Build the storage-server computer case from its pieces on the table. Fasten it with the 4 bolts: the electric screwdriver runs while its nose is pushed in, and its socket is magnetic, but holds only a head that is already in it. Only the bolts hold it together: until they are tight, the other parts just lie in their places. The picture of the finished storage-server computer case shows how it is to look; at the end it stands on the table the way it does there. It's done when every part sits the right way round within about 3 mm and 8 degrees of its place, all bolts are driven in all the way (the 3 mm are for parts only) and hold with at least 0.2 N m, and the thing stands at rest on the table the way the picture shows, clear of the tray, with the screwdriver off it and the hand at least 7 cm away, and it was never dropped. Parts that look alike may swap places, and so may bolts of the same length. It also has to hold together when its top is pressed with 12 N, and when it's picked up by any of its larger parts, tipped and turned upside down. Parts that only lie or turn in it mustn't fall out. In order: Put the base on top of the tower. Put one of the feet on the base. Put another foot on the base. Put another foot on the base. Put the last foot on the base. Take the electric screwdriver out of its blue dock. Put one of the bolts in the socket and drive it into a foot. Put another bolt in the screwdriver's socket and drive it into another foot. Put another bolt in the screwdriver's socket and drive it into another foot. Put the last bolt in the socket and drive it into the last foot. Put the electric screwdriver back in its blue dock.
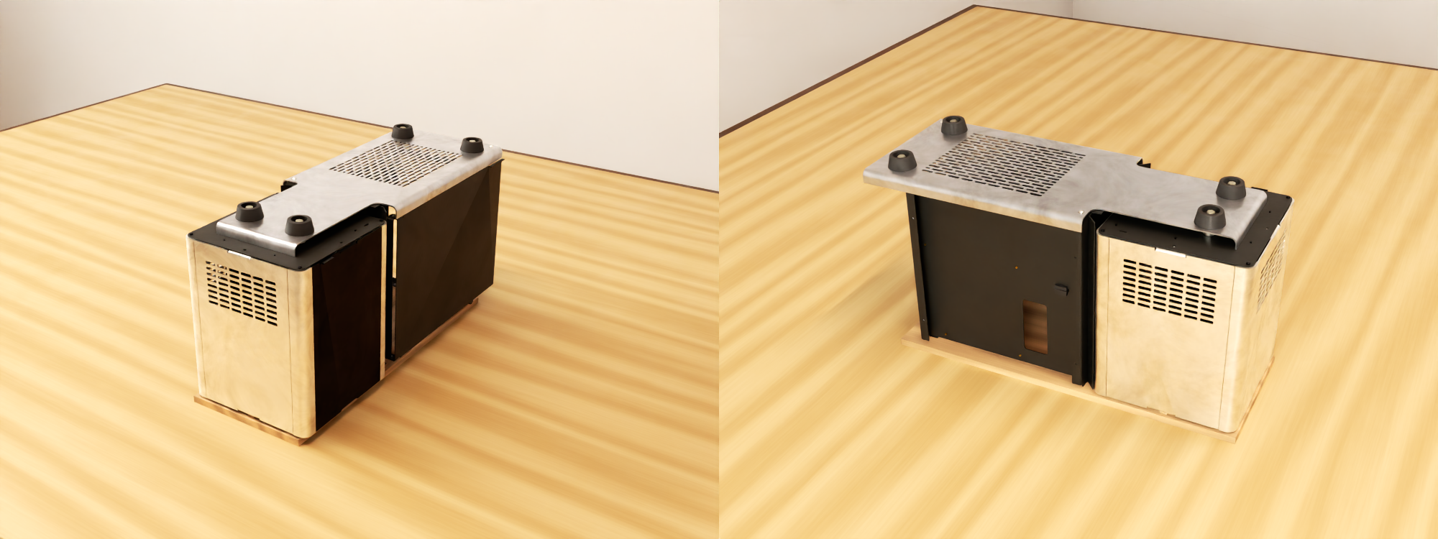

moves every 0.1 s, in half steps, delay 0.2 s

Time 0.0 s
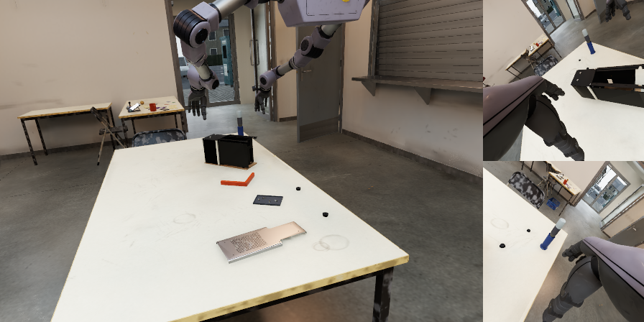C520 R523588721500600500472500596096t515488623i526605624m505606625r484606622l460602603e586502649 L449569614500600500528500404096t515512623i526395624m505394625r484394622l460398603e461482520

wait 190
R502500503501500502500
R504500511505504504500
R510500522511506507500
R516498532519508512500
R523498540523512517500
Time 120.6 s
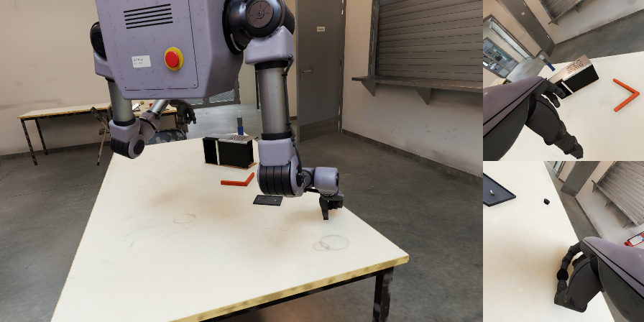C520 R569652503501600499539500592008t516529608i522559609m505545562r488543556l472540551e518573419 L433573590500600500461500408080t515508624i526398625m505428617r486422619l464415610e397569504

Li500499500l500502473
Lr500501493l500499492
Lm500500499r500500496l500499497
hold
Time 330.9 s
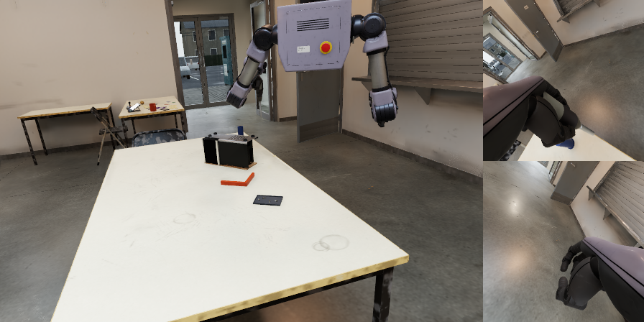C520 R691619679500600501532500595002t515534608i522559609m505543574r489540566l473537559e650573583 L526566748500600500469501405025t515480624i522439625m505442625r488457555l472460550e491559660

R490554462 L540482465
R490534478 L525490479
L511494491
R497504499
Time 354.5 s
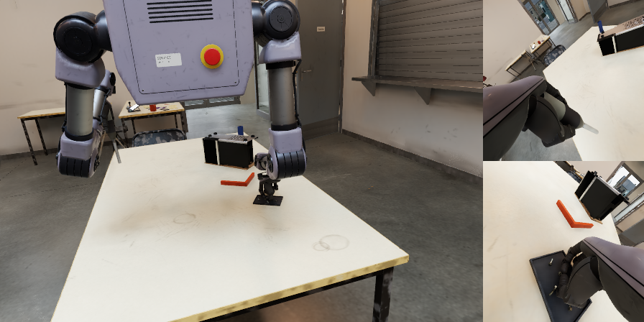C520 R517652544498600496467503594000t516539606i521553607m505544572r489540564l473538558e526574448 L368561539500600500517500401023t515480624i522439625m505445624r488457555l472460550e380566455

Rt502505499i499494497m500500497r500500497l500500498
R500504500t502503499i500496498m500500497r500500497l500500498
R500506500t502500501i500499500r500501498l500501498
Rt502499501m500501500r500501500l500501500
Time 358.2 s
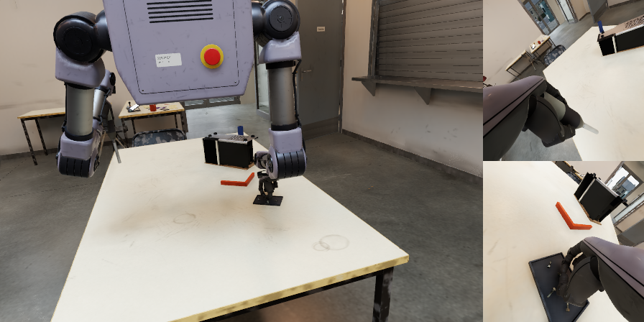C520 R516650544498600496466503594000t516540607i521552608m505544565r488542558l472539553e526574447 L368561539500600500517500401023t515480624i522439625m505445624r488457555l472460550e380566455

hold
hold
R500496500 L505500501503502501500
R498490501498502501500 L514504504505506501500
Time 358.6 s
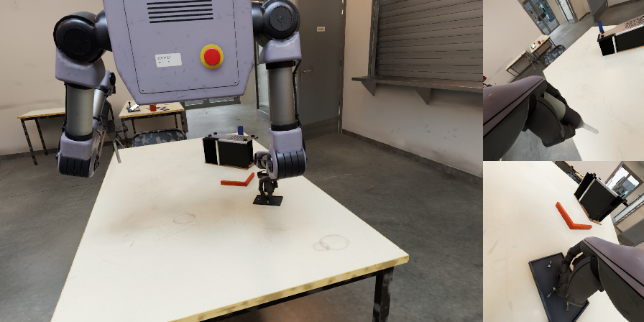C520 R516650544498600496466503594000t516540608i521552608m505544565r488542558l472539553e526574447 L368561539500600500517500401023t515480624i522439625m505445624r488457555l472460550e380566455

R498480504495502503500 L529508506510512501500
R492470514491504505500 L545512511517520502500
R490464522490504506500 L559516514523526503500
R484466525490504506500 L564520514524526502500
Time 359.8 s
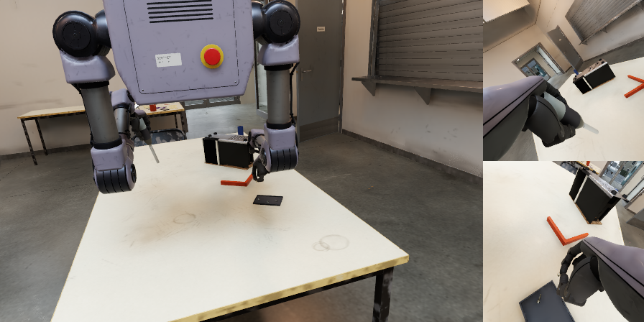C520 R508634555487597479473517595000t516540608i521552608m505544565r488542558l472539553e523574461 L401572547508592538472539412023t515480624i522439625m505445624r488457555l472460550e410575442

R479476528490506506500 L564522514524528489500
R483476531490504506500 L561522513524528489500
R480476534488504507500 L561524513521528488500
R480478534490504506500 L559524514520528486500
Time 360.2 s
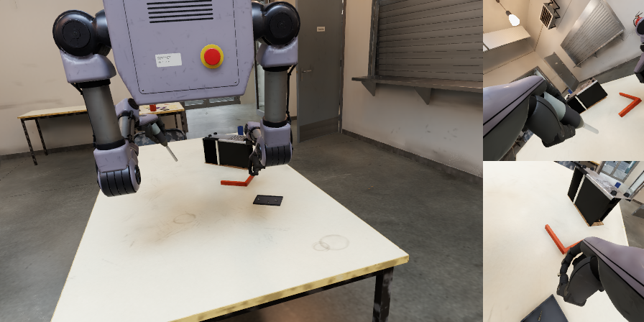C520 R503629561482594472476524594000t516540608i521552608m505544565r488542558l472539553e520573470 L414576551523583550459555427023t515480624i522439625m505445624r488457555l472460550e414575438

R479476533490506506500 L559522514520528486500
R478478529490506506500 L555520512520528486500
R478478529491506508500 L556520514519530485500m500506498
R480476530491504508500i500496498 L556522516518530483500
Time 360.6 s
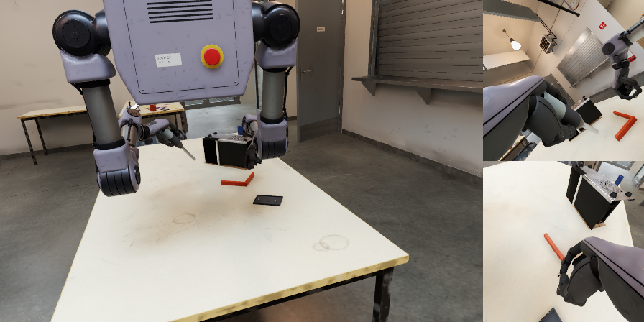C520 R499624567476591465478530593000t516540608i521552608m505544565r488542558l472539553e518571480 L427581554540573556452568445023t515480624i522439625m505445624r488457555l472460550e414575438

R481476527491504508500 L556522516517528481500
R482476529491504508500 L557524518517528481500
R481478527490506506500 L556522521517528481500
R479476528490506506500 L557522523514530480500
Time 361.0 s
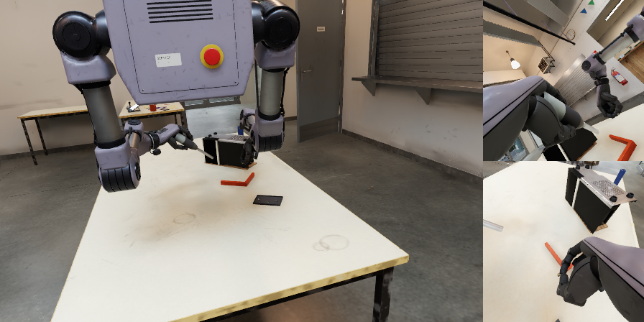C520 R494619573470587460479535591000t516540608i521552609m505544565r488542558l472539553e516568489 L440586557559559555452580465023t515480624i522439625m505445624r488457555l472460550e413574444

R479476524491504508500 L552518518512528481500
R486480520494502506500 L541512511508520486500
R494488513497502502500 L524506505505512493500
R496496505
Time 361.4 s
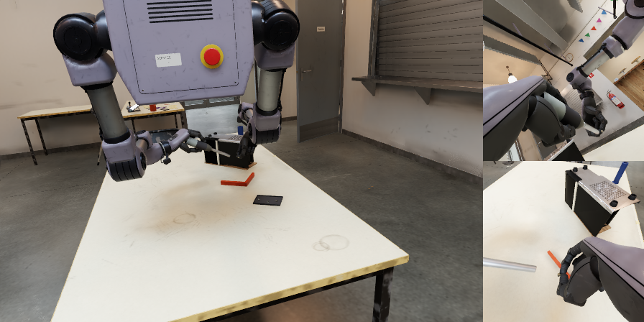C520 R490615578465582455481540589000t516540608i521552609m505544565r488542558l472539553e515563497 L452590561574546548458588481023t515480624i522439625m505445624r488457555l472460550e413572457

hold
L499498498
hold
hold
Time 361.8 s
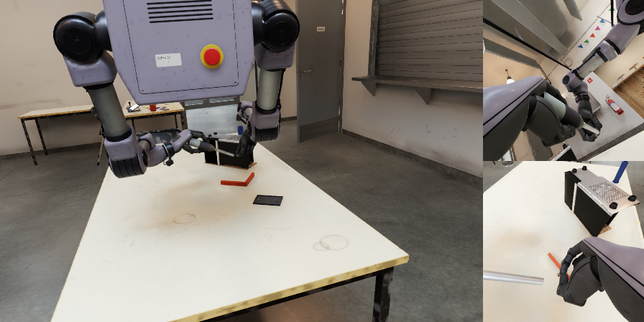C520 R489614580464581454481542589000t516540608i521552609m505544565r488542558l472539553e514562499 L455590561578543545460590485023t515480624i522439625m505445624r488457555l472460550e413571461

hold
hold
hold
hold
hold
hold
hold
hold
hold
hold
Li498528486
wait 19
R500500500501500502500
R499500498504504502500
R500500496509508504500
R499498494517512509500
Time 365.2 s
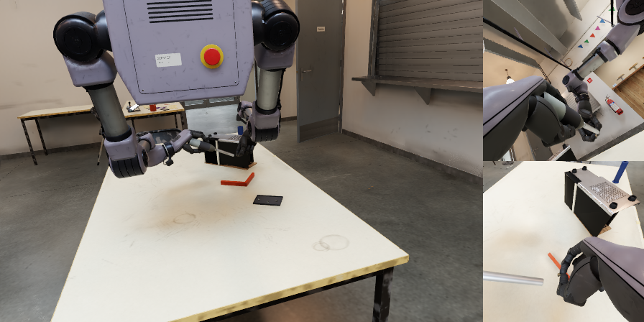C520 R489614579464581454481541589000t516540608i521552609m505544565r488542558l472539553e514562499 L455590561578543545460590485023t515480624i522439625m505445624r488457555l472460550e413571461

R499498491522516515500
R501498490525518516500
R498498489527520515500
R497500490527520515500
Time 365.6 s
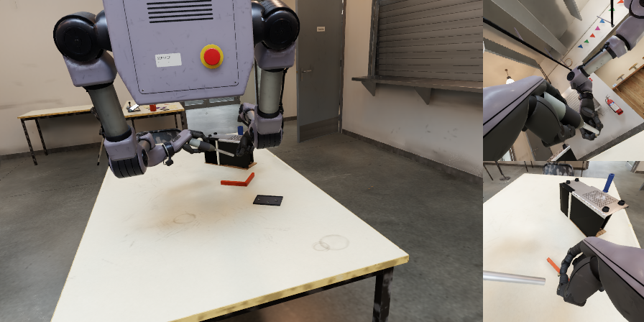C520 R489613579457583464485533593000t516540608i521552609m505544565r488542558l472539553e516567490 L455590561578543545460590485023t515480624i522439625m505445624r488457555l472460550e413571461

R496500489525520516500
R498498489525520516500
R499498491527520515500
R499498491526518513500
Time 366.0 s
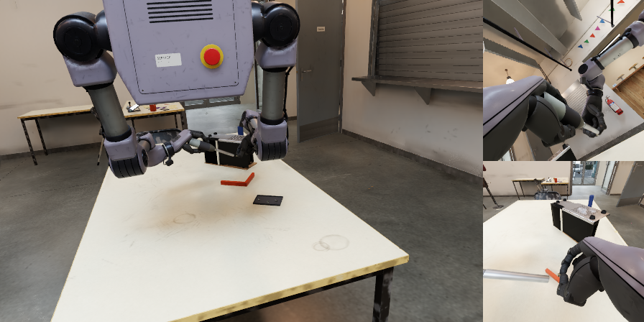C520 R488613577444582490498511599000t516540608i521552609m505544565r488542558l472539553e518572476 L455590561578543545460590485023t515480624i522439625m505445624r488457555l472460550e413571461

R499500491524518514500
R498500492525520516500
R498500492527520515500
R497500490527520515500
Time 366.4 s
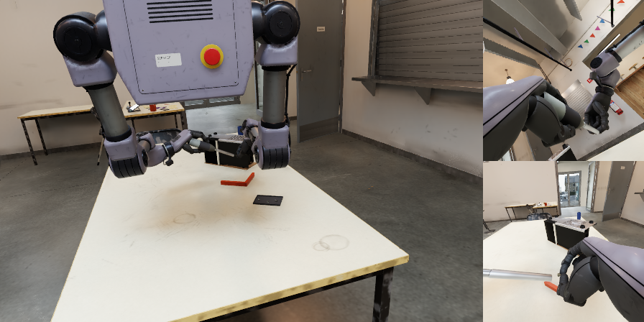C520 R488612576436576514512492599000t516540608i521552609m505544565r488542558l472539553e518574464 L455590561578543545460590485023t515480624i522439625m505445624r488457555l472460550e413571461

R498500492527518515500 Lm500506497
R499500494520514511500
R499500494513510506500
R498500497506506503500
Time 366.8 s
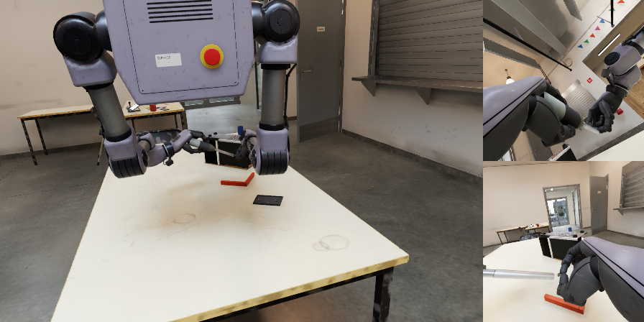C520 R487611575432564537527475593000t516540608i521552609m505544565r488542558l472539553e515574455 L455590561578543545460590485023t515480624i522439625m505445624r488457555l472460550e413571461

R499500498
hold
hold
hold
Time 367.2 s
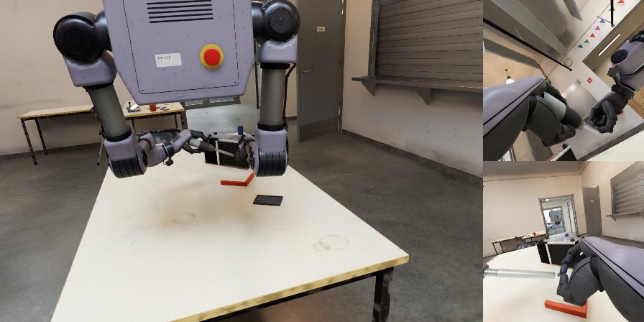C520 R487611575433559544533471590000t516540608i521552609m505544565r488542558l472539553e514574452 L455590561578543545460590485023t515480624i522439625m505445624r488457555l472460550e413571461

Lt505461485
hold
hold
hold
hold
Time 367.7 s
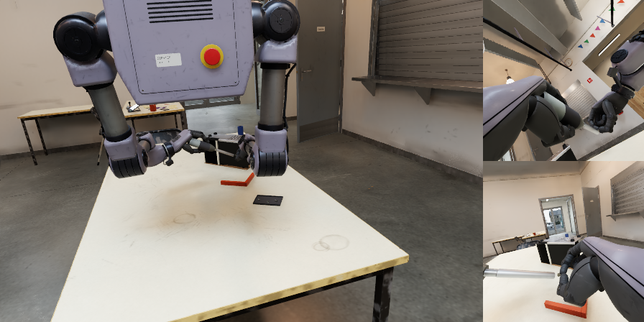C520 R487611575432559544532471590000t516540608i521552609m505544565r488542558l472539553e514574452 L455590561578543545460590485023t514480624i522439625m505445624r488457555l472460550e413571461

Lt507461485
hold
hold
hold
hold
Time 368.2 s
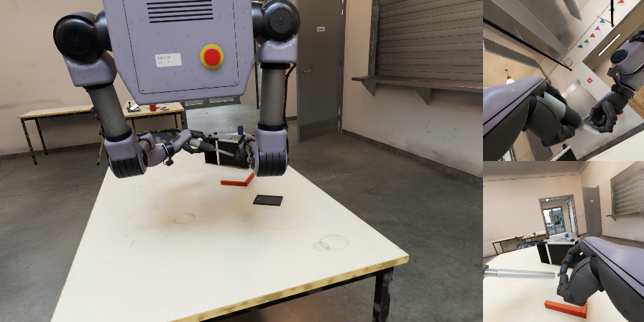C520 R487611575432559544532471590000t516540608i521552609m505544565r488542558l472539553e514574452 L455590561578543545460590485023t514480624i522439625m505445624r488457555l472460550e413571461

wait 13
Lt507461485
hold
hold
hold
hold
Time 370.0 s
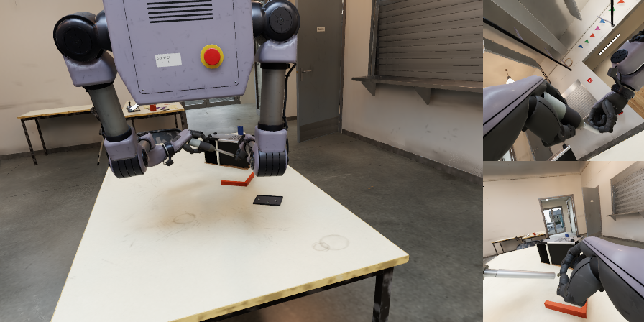C520 R487611575432559544532471590000t516540608i521552609m505544565r488542558l472539553e514574452 L455590561578543545460590485023t515480624i522439625m505445624r488457555l472460550e413571461

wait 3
R498500501
R496502500498500501500
R495502499499502503500
R495500499
R495500499 Lt505461485
R495498499
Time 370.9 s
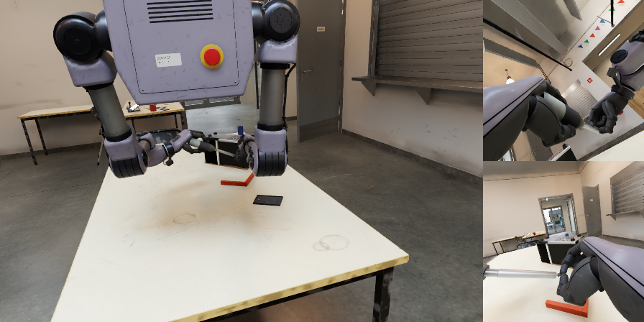C520 R486611575432559544533472590000t516540608i521552609m505544565r488542558l472539553e514574452 L455590561578543545460590485023t516480624i522439625m505445624r488457555l472460550e413571461

R497496499
hold
hold
hold
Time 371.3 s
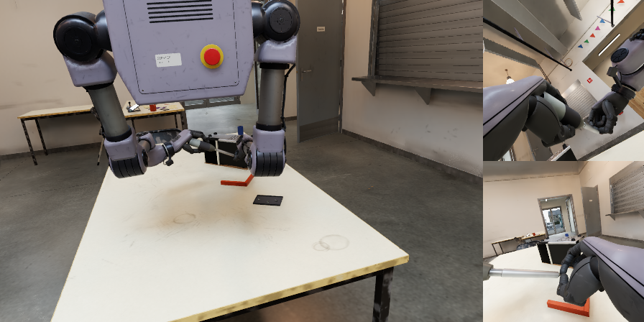C520 R485611574432559544534471590000t516540608i521552609m505544565r488542558l472539553e512574452 L455590561578543545460590485023t515480624i522439625m505445624r488457555l472460550e413571461

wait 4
R500500500497498499500
R498500501490494494500
R498498504483490491500
R498496504481490490500 Lt507461485
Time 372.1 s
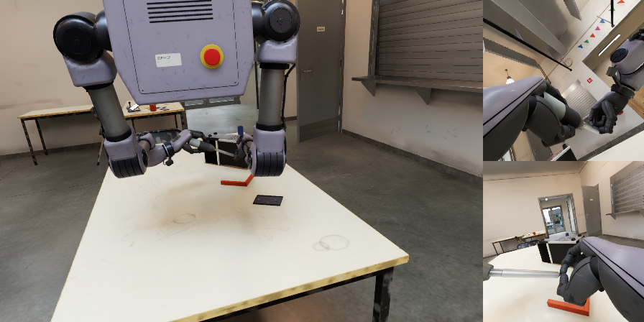C520 R485611574432560542532473591000t516540608i521552609m505544565r488542558l472539553e513574452 L455590561578543545460590485023t515480624i522439625m505445624r488457555l472460550e413571461

R501496502479488491500
R503496501479488491500
R503498501480488489500
R498498501480488489500
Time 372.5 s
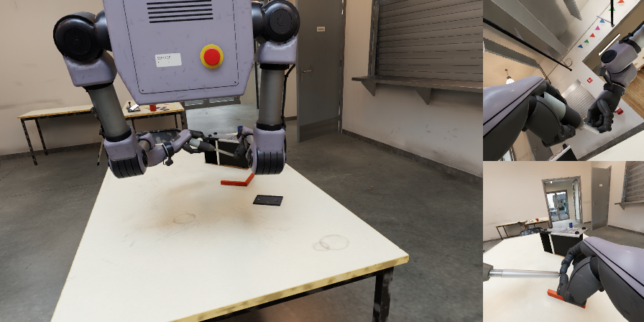C520 R485611574433569527523485596000t516540608i521552609m505544565r488542558l472539553e513574456 L455590561578543545459590485023t515480624i522439625m505445624r488457555l472460550e413571461

R497498502481488490500
R498498504481488490500
R499500505478488490500
R499500505478488490500
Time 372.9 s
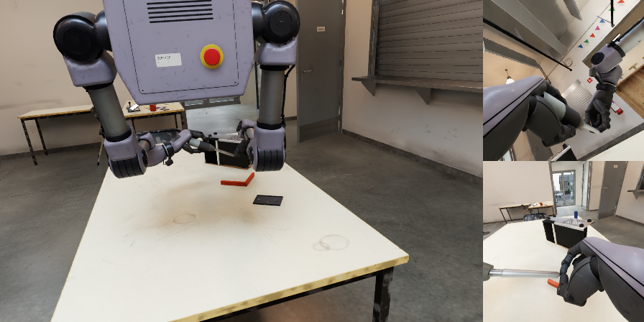C520 R485611574437577511514498599000t516540608i521552609m505544565r488542558l472539553e514574462 L455590561578543545460590485023t516480624i522439625m505445624r488457555l472460550e413571461

R498500504481486490500
R499498503481486490500
R499498503480488489500
R499498503480488489500 Lt505461485
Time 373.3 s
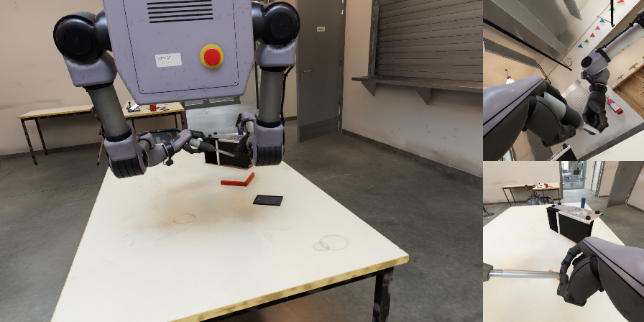C520 R485611574442581493505512599000t516540608i521552609m505544565r488542558l472539553e514573470 L455590561578543545459590485023t515480624i522439625m505445624r488457555l472460550e413571461

R499498503479488491500
R501500502479488491500
R501500502480488489500 Lt506461485
R498500504480488489500
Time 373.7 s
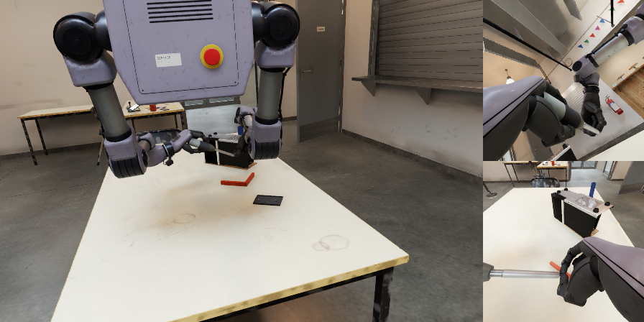C520 R485611574448583478499525597000t516540608i521552609m505544565r488542558l472539553e513571479 L455590561578543545460590485023t515480624i522439625m505445624r488457555l472460550e413571461

R496500505481488490500
R498498504481486490500
R499498503481486490500
R498498504481488490500
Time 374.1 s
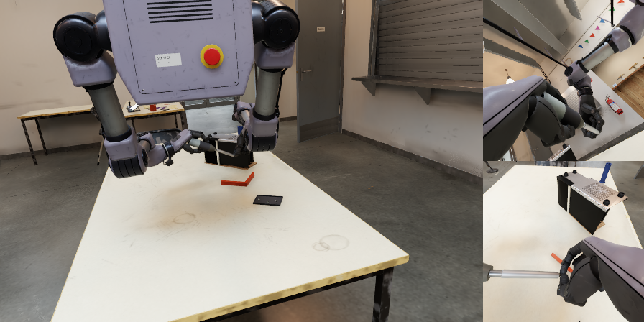C520 R486611573457582462493539592000t516540608i521552609m505544565r488542558l472539553e511567488 L455590561578543545460590485023t515480624i522439625m505445624r488457555l472460550e413571461

R498498504480488489500
R498500504480488489500
R497502502481490490500
R498502501488494495500 Lt507461485
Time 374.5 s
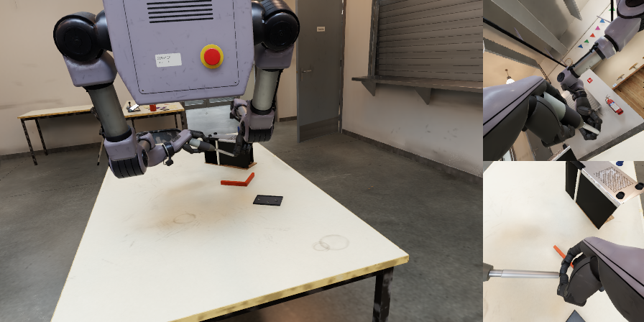C520 R486611573468577445488555583000t516540608i521552609m505544565r488542558l472539553e509562498 L455590561578543545460590485023t515480624i522439625m505445624r488457555l472460550e413571461

R500500500
hold
hold
hold
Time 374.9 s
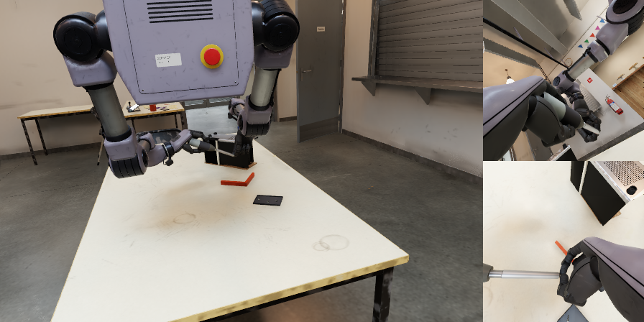C520 R486611573473573438486561578000t516540608i521552609m505544565r488542558l472539553e507558503 L455590561578543545459590485023t515480624i522439625m505445624r488457555l472460550e413571461

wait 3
R500500500505502501500
R499500498515508505500
R500500496518512508500
R501500497519512510500
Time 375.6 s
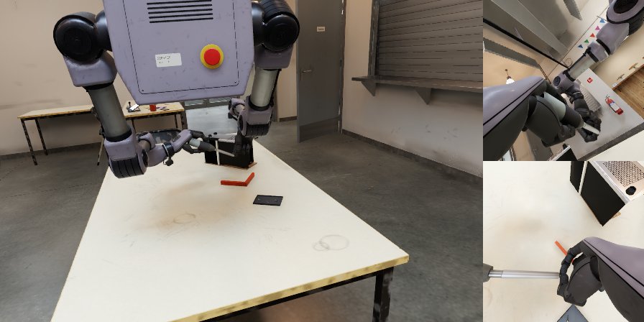C520 R486611573472574439487560579000t516540608i521552609m505544565r488542558l472539553e507559502 L455590561578543545459590485023t515480624i522439625m505445624r488457555l472460550e413571461

R502498499520512511500t502502499
R502498499520512511500
R502500496519512510500
R501500497519512510500
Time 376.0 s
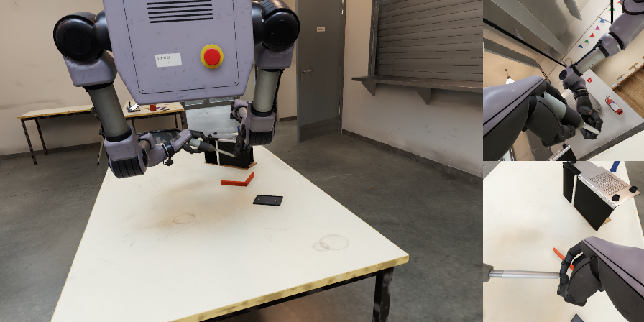C520 R485611573462580453490547588000t515541608i521552609m505544565r488542558l472539553e510565493 L455590561578543545459590485023t515480624i522439625m505445624r488457555l472460550e413571461

R501502497519512510500
R501502497520512511500
R499502498522512510500
R499500498521512509500
